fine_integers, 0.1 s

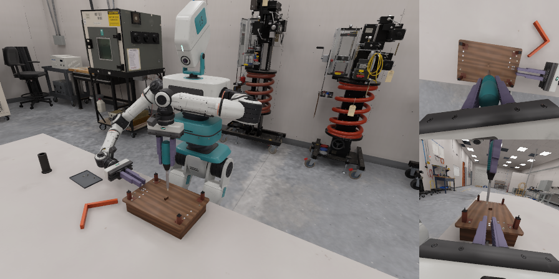R 453 -33 89, 3 99 -15, 100 -3 0, 13. L 442 112 235, 1 -1 -100, 26 -97 1, 37. Base. Camera 1070 628 687, -81 -42 -40, -48 88 4
45270,-3319,8915,-13424,-12996,-11539,1306,44200,11196,23479,31090,4071,93,3699,0,0,0

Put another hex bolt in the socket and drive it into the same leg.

45173,-8176,8993,-14036,-13104,-10539,1006,43546,14399,23278,31140,4074,36,0,1,-3,-3
